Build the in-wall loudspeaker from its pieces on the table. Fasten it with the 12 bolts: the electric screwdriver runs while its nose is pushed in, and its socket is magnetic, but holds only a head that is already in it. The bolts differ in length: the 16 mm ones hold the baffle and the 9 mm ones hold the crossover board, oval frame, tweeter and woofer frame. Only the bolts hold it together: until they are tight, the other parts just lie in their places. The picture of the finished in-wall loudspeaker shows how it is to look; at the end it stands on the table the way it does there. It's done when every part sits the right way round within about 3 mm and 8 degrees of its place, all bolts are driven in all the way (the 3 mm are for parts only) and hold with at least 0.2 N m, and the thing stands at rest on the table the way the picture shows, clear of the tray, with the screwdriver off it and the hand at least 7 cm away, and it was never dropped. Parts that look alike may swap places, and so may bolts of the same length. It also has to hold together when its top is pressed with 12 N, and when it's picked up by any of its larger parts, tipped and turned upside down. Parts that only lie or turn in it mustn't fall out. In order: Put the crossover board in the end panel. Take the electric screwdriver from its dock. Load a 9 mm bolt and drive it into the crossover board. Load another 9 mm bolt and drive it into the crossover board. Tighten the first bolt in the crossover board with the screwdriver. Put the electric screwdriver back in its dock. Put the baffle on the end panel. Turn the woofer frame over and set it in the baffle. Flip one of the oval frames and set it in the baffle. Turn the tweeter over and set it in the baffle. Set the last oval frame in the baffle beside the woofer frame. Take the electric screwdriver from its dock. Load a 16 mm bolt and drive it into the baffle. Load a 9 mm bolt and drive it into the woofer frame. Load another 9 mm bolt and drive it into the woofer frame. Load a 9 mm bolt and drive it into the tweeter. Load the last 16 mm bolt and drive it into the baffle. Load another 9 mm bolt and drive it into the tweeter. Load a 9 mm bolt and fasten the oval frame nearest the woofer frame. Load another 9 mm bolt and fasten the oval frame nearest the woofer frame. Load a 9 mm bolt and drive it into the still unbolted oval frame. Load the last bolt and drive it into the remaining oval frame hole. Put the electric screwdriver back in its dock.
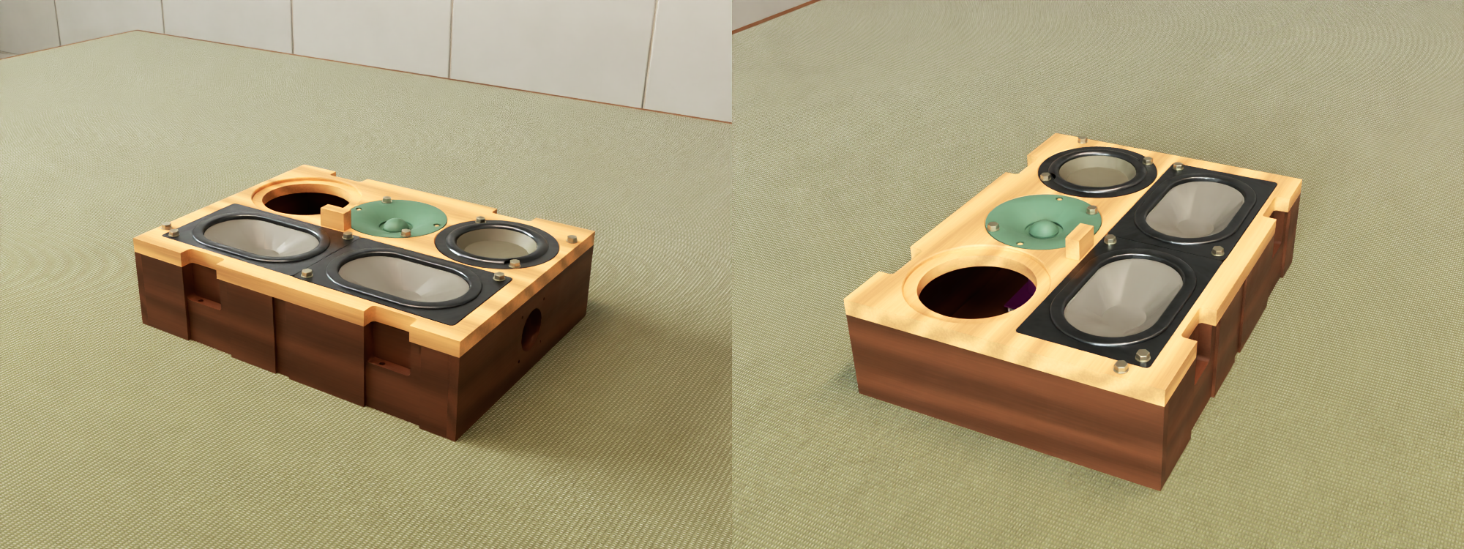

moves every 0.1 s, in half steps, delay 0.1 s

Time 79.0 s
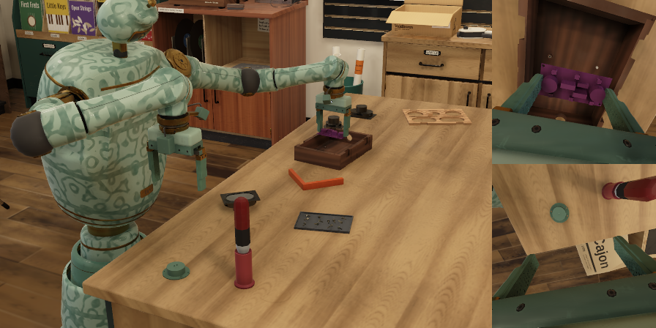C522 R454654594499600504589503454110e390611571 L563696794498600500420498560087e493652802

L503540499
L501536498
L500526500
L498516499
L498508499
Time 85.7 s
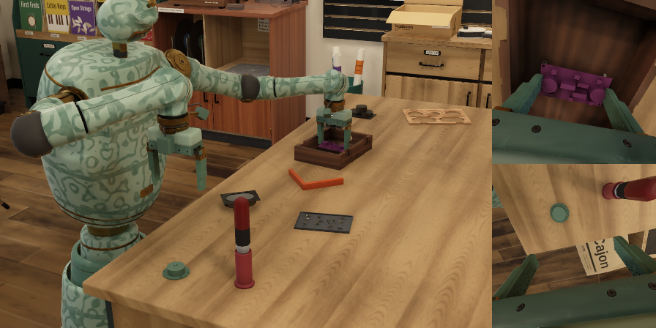C522 R454654594499600504589503454110e390611571 L563706794498600500420498560087e492657800

L502514501
L500510500500500500500
L498508499
L500504500
L500502500
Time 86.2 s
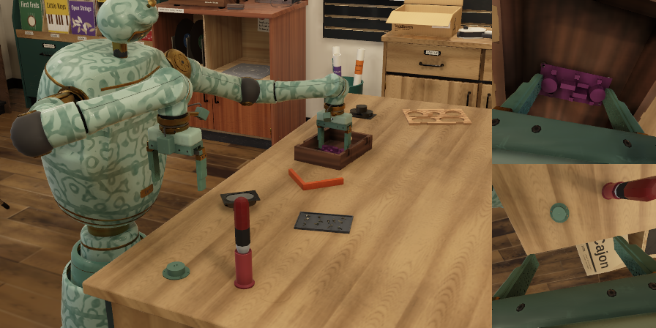C522 R454654594499600504589503454110e390611571 L563709794498600500420499560087e492658799

hold
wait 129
R500494500 L497500501500500500514
R498480499 L497500501500500500508
R497464501 L500498500
R496448501 L500490500
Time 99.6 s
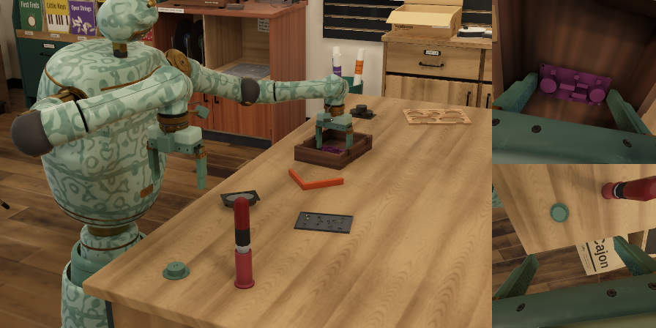C522 R454652594499600504589503454110e390611571 L563709794498600500420499560101e492658799

R496442501 L498482499
R497450501 L497466501
R498464499 L498452499
R498482499 L500448500
L500454500
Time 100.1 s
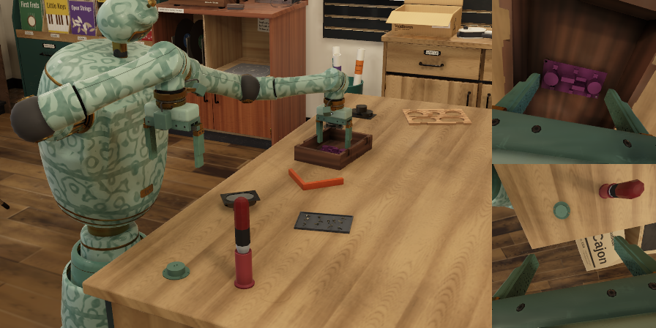C522 R454639594499600504589503454110e390604573 L563702794499600500420499560095e492656800

L498476499
L498492499
hold
hold
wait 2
R499500504502500501500
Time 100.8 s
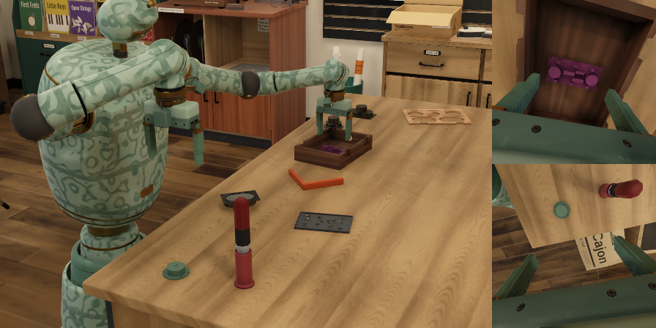C522 R454639594499600504589503454110e390604573 L563696794498600500420499560095e493653801

R502500507504500499500
R504502512507500498500e498502499
R505504516510500495500
R505506523515500494500e494504498
R507506530517500493500
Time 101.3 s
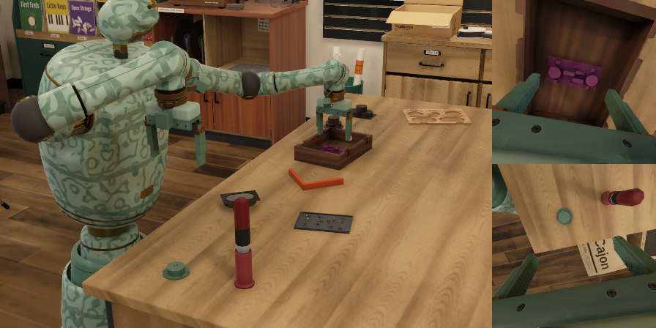C522 R455640597501599512589504454110e390605573 L563696794498600500420499560095e493653801

R509504537521502492500e495506496
R511504542526504492500e494506498 Le498500499
R513500549530506491500e492508497
R516498554535508490500e493516496
R518486561539512490500e491512495
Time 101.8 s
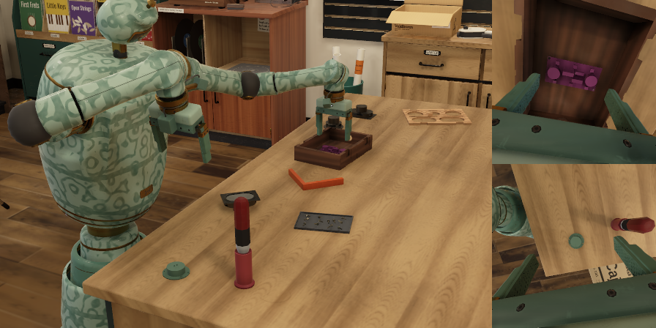C522 R458641608508594532588509452110e389606572 L563696793498600500420499560095e493654801

R515480568545516492500e489512494
R518472571553520492500e489514496 Le500500500
R524462569558522496500e487518496
R527450566563526500500e487520494
R526434561567532501500e485516495
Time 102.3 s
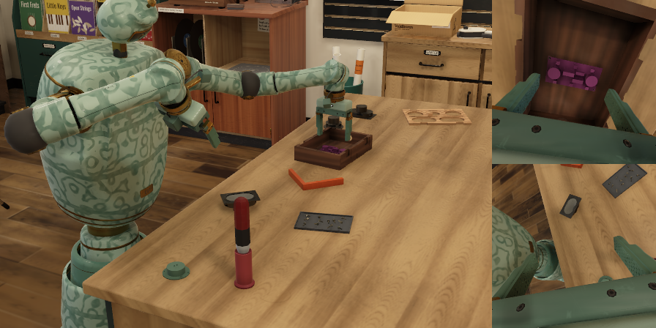C522 R464634628521571568580528446110e387610571 L563697793498600500420499560095e493653801

R527422551573536507500
R535414535578540513500e485518495
R542412518582542519500
R547410499587544524500e482516496
R551412475589546531500
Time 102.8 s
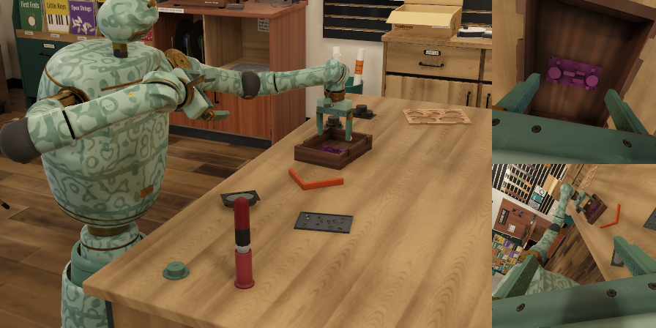C522 R474612640545519587554572457110e383614570 L563696794498600500420499560095e493653801

R554424451591548536500
R557444428596548542500e480520498
R557468411594546548500
R552492399594548552500
R546524393595546557500
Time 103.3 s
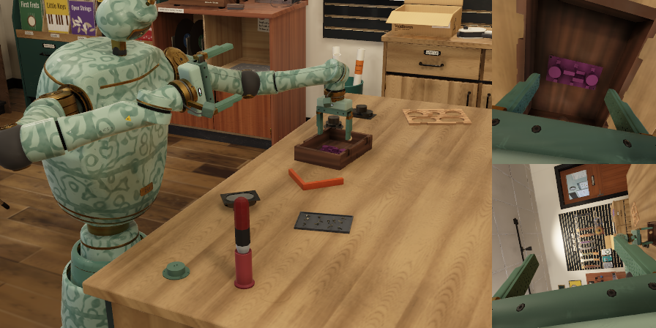C522 R490594623580480557511598519110e379618570 L563696794499600500420499560095e493652801

R538552391594546559500
R526578397591546562500e482516498
R509602408588544565500
R492624422586542566500
R473632441581542567500e483512501 L499496502
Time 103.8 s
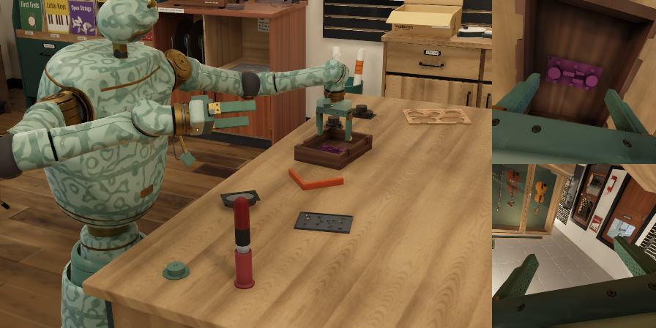C522 R500613594599505509489548587110e374622569 L563696793498600500420499560095e493654801

R454640460574540569500
R440638478565538570500
R423630489559536570500
R410618498549530569500e487510502
R403602500537526567500
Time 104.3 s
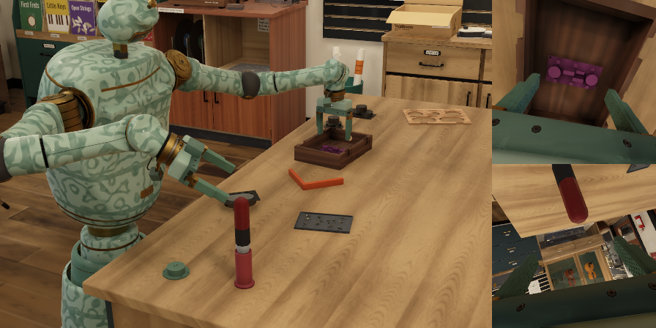C522 R485650584578563498515486598110e369624570 L563696794498600500420499560095e493653801

R404584498525520563500
R408564493515514558500
R412546486506508551500
R418532479502502545500
R426522475499496542500
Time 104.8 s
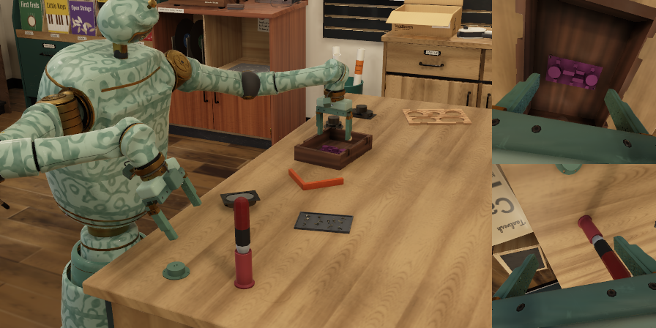C522 R461671581537593502538483591110e365625570 L563696794498600500420499560095e493654801

R434514472496494537500
R444508473494494530500
R450504473494492525500
R456500475494492523500
R463498477496492520500
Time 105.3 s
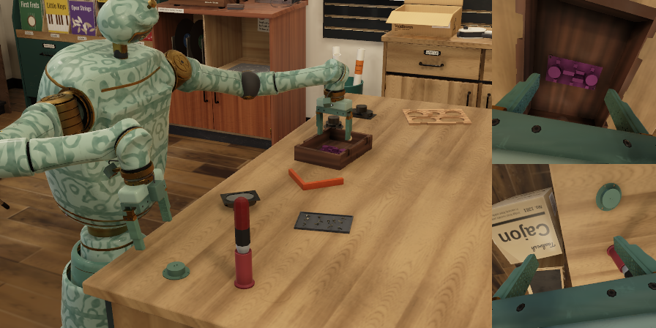C522 R443674574507600499535498594110e364624571 L563696794498600500420499560095e493654801

R470498482497492516500
R475498486498494512500
R482498490497496508500
R490498492498498506500
R495498496
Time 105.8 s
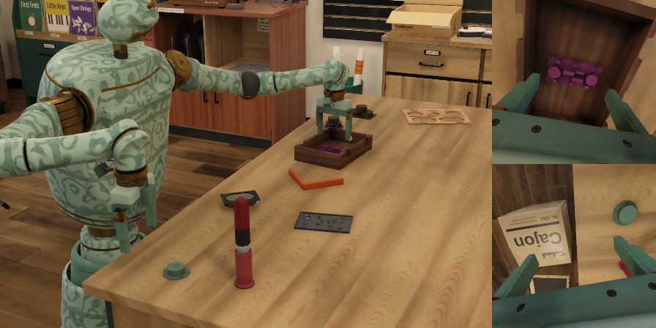C522 R438674571498600498531503595110e363624571 L563696794498600500420499560095e493654801

hold
hold
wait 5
L500490500
L499472497
L494454485500500500481
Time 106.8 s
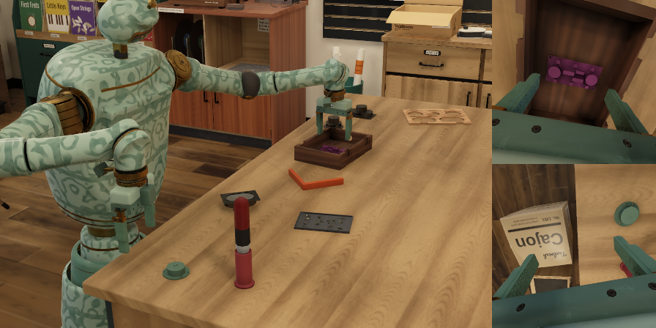C522 R438674570497600497531503595110e363624571 L563695794498600500420499560095e493653802

L486444460500498500500
L479446436500496500482
L474452420500496500500
L473460411
L470468406499496502500
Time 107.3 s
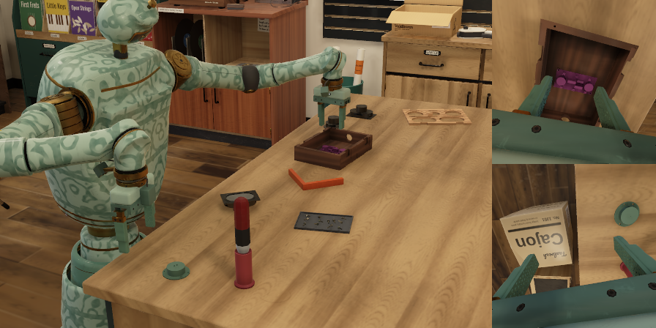C522 R437674570497600497531503595110e363624571 L559683781499600500419499559062e494648803

L469474401
L471476402497496501500
L471478404498496499500
L469478401
L469478403499496502500
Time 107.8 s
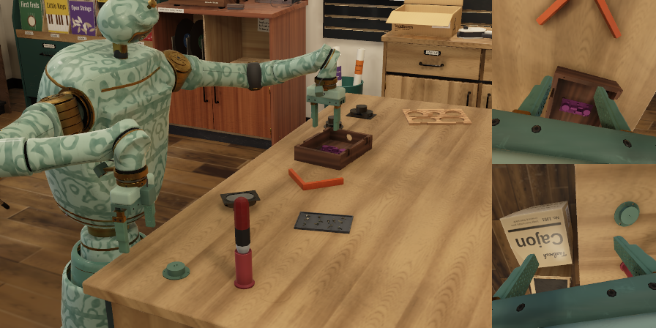C522 R437674570497600497531504595110e363624571 L552675755499600500417499556062e499645797

L469476401
L471476402498496499500
L471478404498496499500e526476447
Re500502500 L469478403
L470478406500498500500e526470439
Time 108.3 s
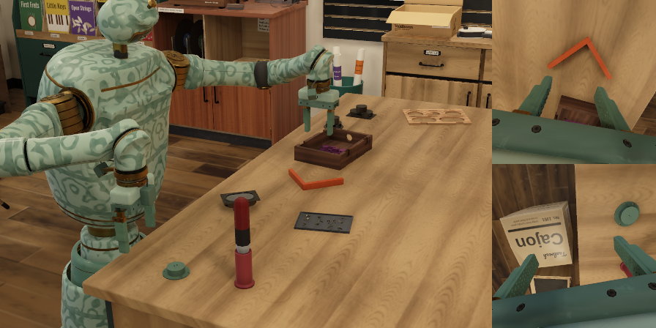C522 R438674570497600497531504595110e363624571 L543669726499600500415499553062e508639781

L471480404499496502500
L471474404497496501500
L468478405498496499500
L471478404
L473478405498498499500
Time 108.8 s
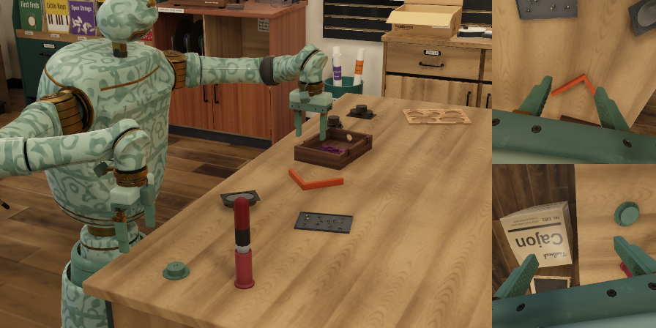C522 R437674570497600497531503595110e363624571 L535663701499600500413499550062e514631762

L471476404498496499500e504482413
L468476405500496500500
L468476405500496500500
L469478403
L470478406498498499500
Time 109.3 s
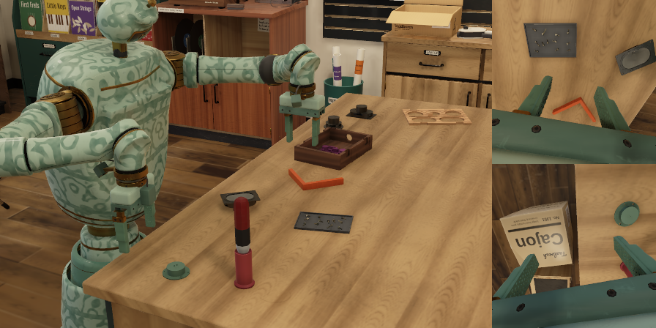C522 R437674570497600497531504595110e363624571 L528658677499600501412499547062e514626742

L469476408498496499500e471484408
L469474408
L473476417498498499500
L480482441498498499500
L487488464
